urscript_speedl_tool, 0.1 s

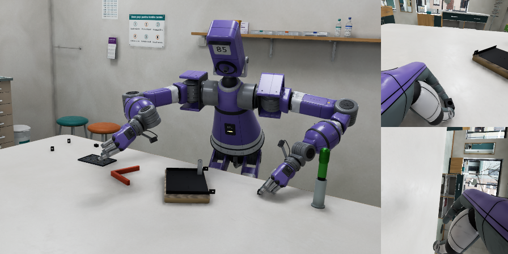R -289 413 1261, -82 57 0, 0 -1 -100, 23, tips 15 21 124, 15 73 125, 6 44 74, -10 40 66. L 294 549 1335, -58 79 19, 32 1 95, 7, tips 16 -30 124, 16 -61 126, 7 -45 63, -10 -43 56. Base. Camera 1324, 1 23 97, 100 -4 0

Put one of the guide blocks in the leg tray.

speedl(in_tool([0.000, 0.000, 0.000, 0.00, 0.00, 0.00]), a=5) # right
rq_move(194) # right
set_thumb([0.000, 0.000, 0.000]) # right
set_index([0.000, 0.000, 0.000]) # right
set_middle([0.000, 0.000, 0.000]) # right
set_ring([0.000, 0.000, 0.000]) # right
speedl(in_tool([0.000, 0.000, 0.000, 0.00, 0.00, 0.00]), a=5) # left
rq_move(255) # left
set_thumb([0.000, 0.000, 0.000]) # left
set_index([0.000, 0.000, 0.000]) # left
set_middle([0.000, 0.000, 0.000]) # left
set_ring([0.000, 0.000, 0.000]) # left
set_base([0.000, 0.000, 0.00])
